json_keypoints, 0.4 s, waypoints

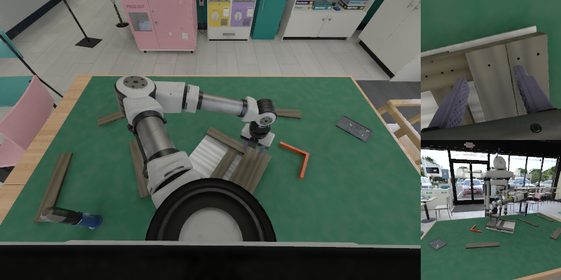R 574 -177 73, -3 -7 -100, -52 -85 7, 56. Base. Camera 239 1 674, 53 0 -85, 1 -100 0
{"arm": {"points": [577.3, -169.4, 192.8, 593.5, -144.9, 70.4, 553.7, -209.4, 75.9]}, "base": [0.0, 0.0, 0.000]}

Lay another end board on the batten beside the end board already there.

{"arm": {"points": [631.0, -186.1, 207.4, 637.4, -146.8, 87.4, 625.7, -225.8, 87.5]}}
